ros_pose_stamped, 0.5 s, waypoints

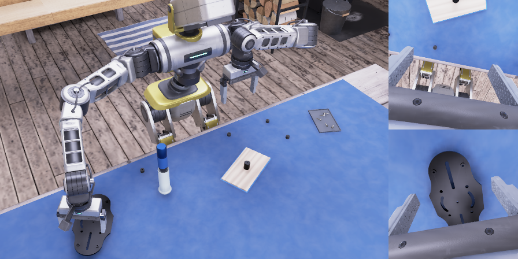R 450 -585 869, -6 -10 -99, -49 -87 12, 106. L 341 30 1071, 0 0 -100, 1 -100 0, 110. Base. Camera 1171 -601 1854, -65 36 -68, 48 88 0
right_pose: {position: {x: 0.4500, y: -0.5851, z: 0.8688}, orientation: {x: 0.966, y: -0.252, z: -0.019, w: 0.055}}
right_gripper: {position: 0.1060}
left_pose: {position: {x: 0.3409, y: 0.0297, z: 1.0706}, orientation: {x: -1.000, y: -0.003, z: 0.001, w: 0.002}}
left_gripper: {position: 0.1100}
base: {forward: 0.0000, left: 0.0000, turn_left: 0.000}

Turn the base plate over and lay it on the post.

right_pose: {position: {x: 0.4552, y: -0.5975, z: 0.8080}, orientation: {x: 0.965, y: -0.252, z: -0.021, w: 0.072}}
left_pose: {position: {x: 0.3410, y: 0.0297, z: 1.0705}, orientation: {x: -1.000, y: -0.003, z: 0.002, w: 0.002}}
